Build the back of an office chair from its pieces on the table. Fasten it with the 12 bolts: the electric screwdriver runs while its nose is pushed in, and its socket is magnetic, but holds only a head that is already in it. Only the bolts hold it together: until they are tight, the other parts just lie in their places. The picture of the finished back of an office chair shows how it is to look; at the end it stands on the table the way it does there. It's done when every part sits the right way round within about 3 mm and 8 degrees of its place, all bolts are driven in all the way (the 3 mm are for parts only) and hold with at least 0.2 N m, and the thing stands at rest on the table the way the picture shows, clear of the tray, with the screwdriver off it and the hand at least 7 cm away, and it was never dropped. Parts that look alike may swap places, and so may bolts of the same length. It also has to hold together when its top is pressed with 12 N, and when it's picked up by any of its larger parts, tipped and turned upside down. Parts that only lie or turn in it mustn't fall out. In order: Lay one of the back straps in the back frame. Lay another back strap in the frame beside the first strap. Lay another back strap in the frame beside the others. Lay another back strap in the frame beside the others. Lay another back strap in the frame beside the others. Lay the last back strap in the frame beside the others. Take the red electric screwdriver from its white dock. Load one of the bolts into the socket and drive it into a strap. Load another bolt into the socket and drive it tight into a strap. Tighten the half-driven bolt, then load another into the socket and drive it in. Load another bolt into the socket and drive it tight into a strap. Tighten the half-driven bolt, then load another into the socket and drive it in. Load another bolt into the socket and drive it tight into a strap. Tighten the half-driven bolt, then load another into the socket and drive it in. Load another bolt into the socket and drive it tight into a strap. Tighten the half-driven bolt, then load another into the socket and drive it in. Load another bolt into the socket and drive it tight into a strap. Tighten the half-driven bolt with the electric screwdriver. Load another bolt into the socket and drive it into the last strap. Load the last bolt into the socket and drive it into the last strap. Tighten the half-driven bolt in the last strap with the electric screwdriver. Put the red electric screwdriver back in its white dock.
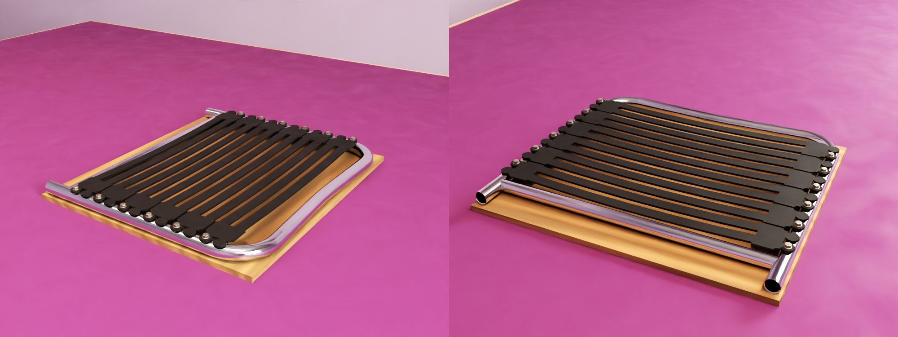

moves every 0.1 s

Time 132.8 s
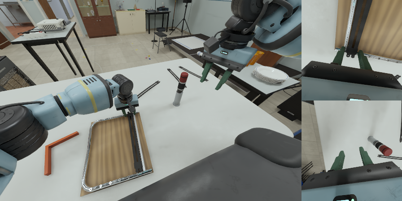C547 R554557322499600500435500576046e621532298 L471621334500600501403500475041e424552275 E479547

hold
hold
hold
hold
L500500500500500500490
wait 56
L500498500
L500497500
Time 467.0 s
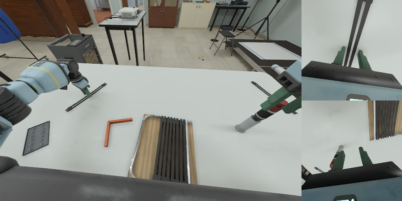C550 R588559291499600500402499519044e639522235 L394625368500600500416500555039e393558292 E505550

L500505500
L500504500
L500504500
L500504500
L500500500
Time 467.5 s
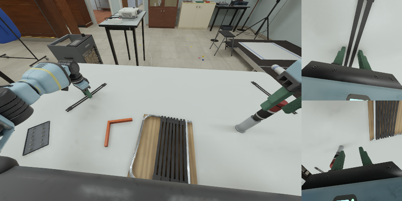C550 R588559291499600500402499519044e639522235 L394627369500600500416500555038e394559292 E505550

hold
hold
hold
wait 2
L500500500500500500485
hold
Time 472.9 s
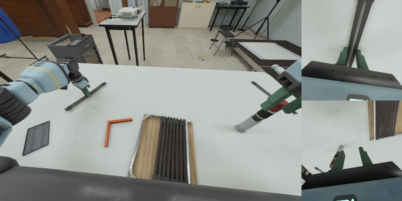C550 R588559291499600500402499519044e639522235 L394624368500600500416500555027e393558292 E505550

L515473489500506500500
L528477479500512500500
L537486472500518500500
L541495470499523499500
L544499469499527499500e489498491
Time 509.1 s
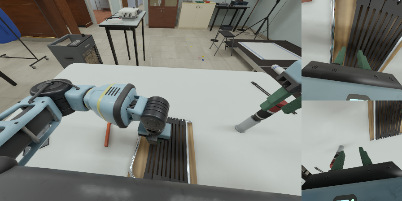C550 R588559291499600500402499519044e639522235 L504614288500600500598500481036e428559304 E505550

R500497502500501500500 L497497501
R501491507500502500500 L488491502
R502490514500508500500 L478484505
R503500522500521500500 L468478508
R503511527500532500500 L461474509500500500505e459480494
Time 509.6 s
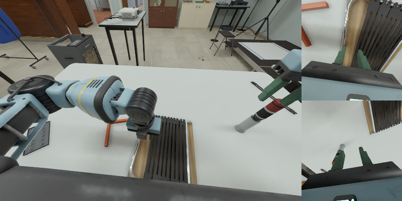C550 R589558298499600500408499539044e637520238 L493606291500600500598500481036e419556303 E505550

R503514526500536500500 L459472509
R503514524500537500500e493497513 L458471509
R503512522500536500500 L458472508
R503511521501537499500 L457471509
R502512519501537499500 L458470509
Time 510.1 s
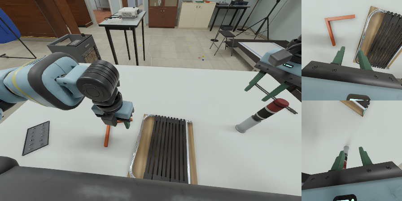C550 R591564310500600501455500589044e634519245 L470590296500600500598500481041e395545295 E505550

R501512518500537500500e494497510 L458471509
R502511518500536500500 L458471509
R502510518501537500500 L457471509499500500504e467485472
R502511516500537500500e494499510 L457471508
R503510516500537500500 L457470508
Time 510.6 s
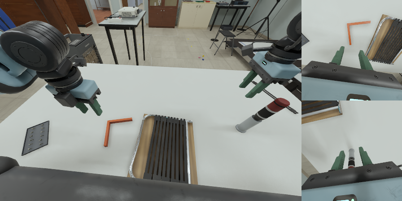C550 R592570319500600500522500598044e630518251 L447574301501600499598499481045e376538280 E505550

R502508516501537500500 L458470508
R502512515500537500500 L460473507500500501500
R502509516500536500500e492498510 L463473507
R502510516500536500500 L467477507
R503509515501537499500 L475484506500500500503
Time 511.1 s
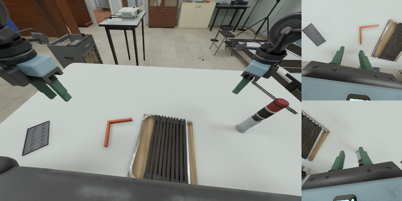C550 R593575328500600500579500561044e626517257 L427560304501600500598499481046e366534268 E505550

R505510514500537499500 L485490504
R507510513500536500500 L494496502500500501495
R509509512501537500500e496500506 L499499500
R510510510501537500500
R511510509500536500500
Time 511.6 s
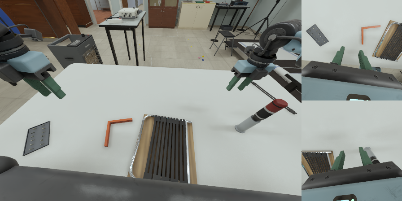C550 R598581335500600500600500497044e624519262 L425559305500600500598500480044e365534266 E505550

R513510507500536500500
R514508506500537500504e499500501
R516507504500537500500
R516506503500537500497
R516507502500537500500
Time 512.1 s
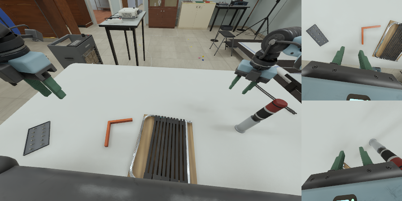C550 R606586337500600500575500434045e623521263 L425559305500600500598500480044e365534266 E505550

R516507502500536500500
R517507502500536499500e504507498
R518507501500537499500 Le500502501
R518507502500537500500
R518509501500537500500
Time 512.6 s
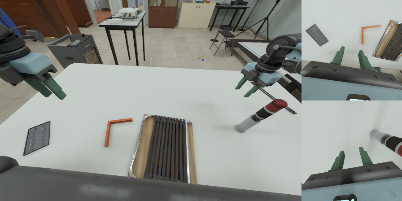C550 R615590338500600500516500401045e625524262 L425559305500600500598500480044e365535266 E505550

R518506503501536500500e500499500
R518509502500536500500
R518508502500536500500
R520509502500537500500
R521509502500537500500
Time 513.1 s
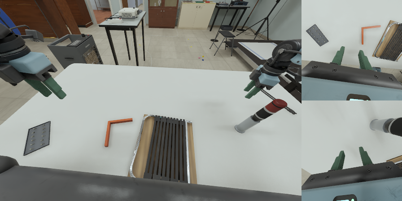C550 R625594339500600501449500414045e625526263 L425559305500600500598500480044e365535266 E505550

R521509502500537500500
R523510503500537499500
R525511504500536499500
R526512503500534500500
R524510502500529500500
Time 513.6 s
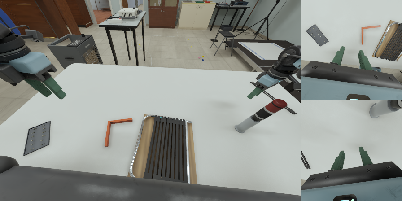C550 R639600341500600500407500464045e624531265 L425559305500600500598500480044e365535266 E505550

R518508502500520500500
R511505501500512500500
R506502501
hold
R500500500
hold
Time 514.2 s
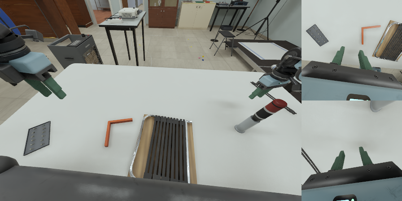C550 R643602341500600500402500478045e622534268 L425559305500600500598500480044e365535266 E505550

hold
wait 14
B500497500
B501493500
R501501500500501500500 B501489500
B502485500
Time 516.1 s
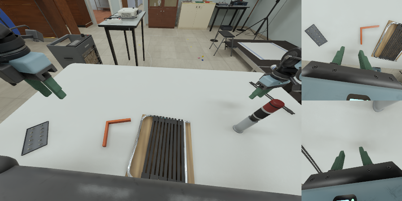C550 R643602341500600500402500479045e621534268 L425559305500600500598500480044e365535266 E505550

B502480500
B503477500
B503473500
B503470500
B503468500
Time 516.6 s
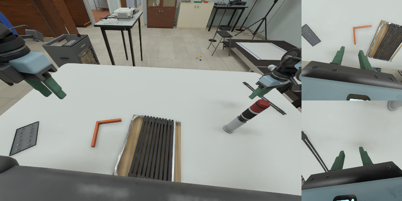C550 R643602341500600500402500479045e620534268 L425559305500600500598500480044e364535266 E505550

B504466500
B504464500
L500500501 B504462500
B504462500
B505462500
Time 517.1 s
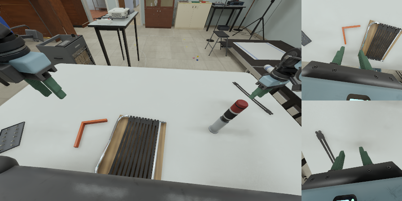C550 R643602341500600500402500479045e620534268 L425559306500600500598500480044e363535266 E505550

B504462500
B504463500
B504465500
B504467500
B503470500
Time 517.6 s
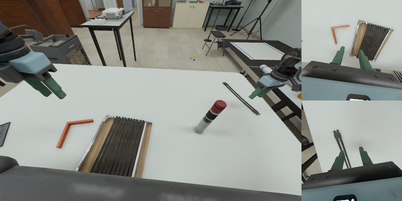C550 R643602341500600500402500479045e620534268 L425559306500600500598500480044e364535266 E505550

B503472500
B503475500
B503478500
B502482500
B501487500
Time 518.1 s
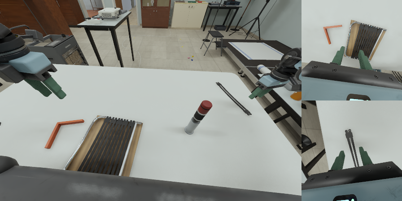C550 R643602341500600500402500479045e621534268 L425559305500600500598500480044e364535266 E505550

B501491500
hold
hold
hold
hold
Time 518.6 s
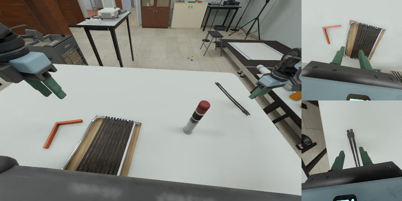C550 R643602341500600500402500479045e622534268 L425559306500600500598500480044e366535266 E505550

hold
hold
hold
hold
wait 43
R499508500
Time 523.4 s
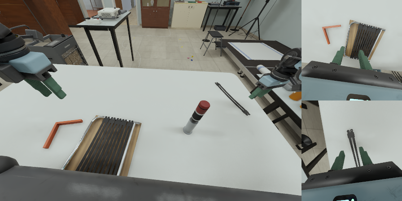C550 R643602341500600500402500479045e622534268 L425559306500600500598500480044e365535266 E505550

R498520500
R498532500
R499540500
R499538499
R499528500
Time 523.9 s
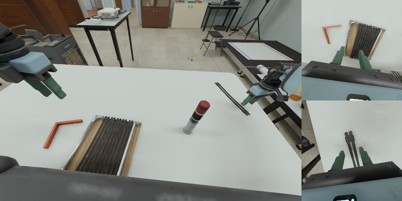C550 R642618341500600500402500479045e621542270 L425559306500600500598500480044e365535266 E505550

R500520500
R500516500
R500511500
hold
R500501500
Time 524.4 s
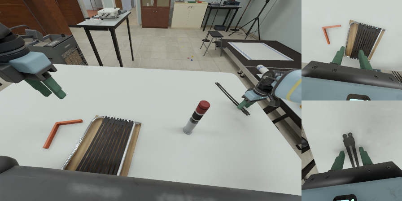C550 R642626341500600500402500479045e619547271 L425559306500600500598500480044e365535266 E505550

hold
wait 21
R501501500500500500493
R501502500
R500504500
R500504500
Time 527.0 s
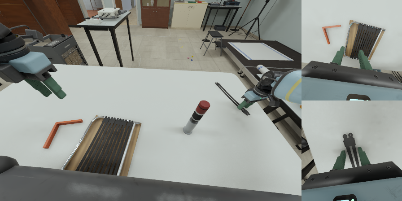C550 R642627341500600500402500479038e619547271 L425559306500600500598500480044e365535266 E505550

R500504500
R500504500
R500504500
R500504500
R500500500
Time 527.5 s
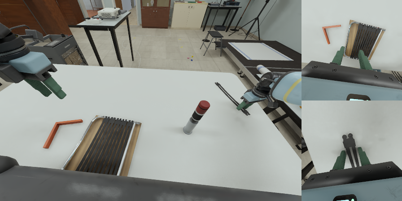C550 R642628341500600500402500479038e618548272 L425559306500600500598500480044e365535267 E505550

hold
hold
hold
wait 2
R500500500500500500485
hold
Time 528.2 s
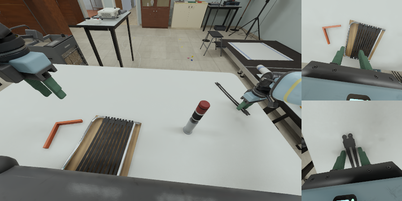C550 R642628341500600500402500479036e619548271 L425559306500600500598500480044e365535266 E505550

R500499500
hold
hold
R500499500500500500494
hold
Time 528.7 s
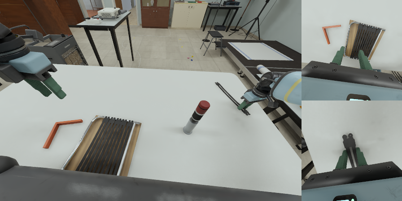C550 R642628341500600500402500479027e619548271 L425559306500600500598500480044e365535266 E505550

hold
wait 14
R500493500
R500483500
R491475500500497500500
R475474500500492500500
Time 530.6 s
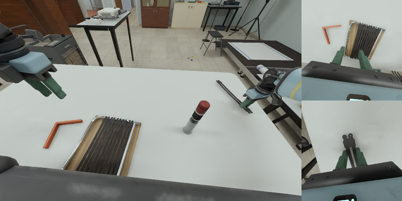C550 R641621341500600500403500477027e621543270 L425559306500600500598500480044e365535266 E505550

R461479501500487500500
R452488501500482500500
R448495502500478500500
R448497502500476501500
R448497502500474501500
